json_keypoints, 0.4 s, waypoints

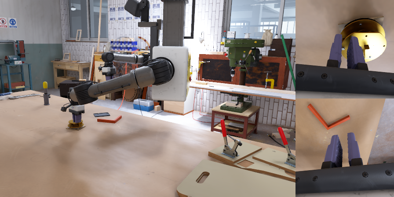R 490 -330 264, -8 3 -100, -34 -94 0, 14. L 587 2 64, 0 0 -100, 87 -49 0, 14. Base. Camera -161 1422 557, 20 -95 -22, -98 -21 1
{"right": {"points": [499.0, -333.3, 383.4, 495.3, -314.0, 263.8, 483.7, -346.0, 263.9]}, "left": {"points": [587.5, 2.2, 183.7, 602.0, -6.2, 63.7, 572.5, 10.6, 63.7]}, "base": [0.0, 0.0, 0.000]}

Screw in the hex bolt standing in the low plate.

{"right": {"points": [499.0, -333.2, 383.4, 495.2, -314.0, 263.8, 483.6, -345.9, 263.8]}, "left": {"points": [576.0, 3.6, 183.8, 590.9, 8.3, 63.8, 561.2, -0.7, 63.8]}, "base": [0.0, 0.1, 0.000]}
